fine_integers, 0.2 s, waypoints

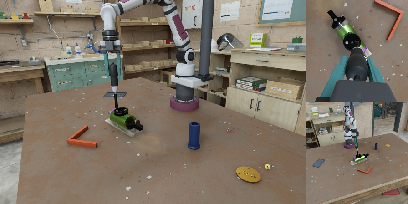R 413 4 250, 4 6 -100, 86 -50 1, 37. Camera 679 774 408, -48 -80 -35, -85 52 -3
41293,405,25008,-26985,-15526,-1020,3720

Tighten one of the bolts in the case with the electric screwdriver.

41187,233,24408,-26992,-15535,-981,2728
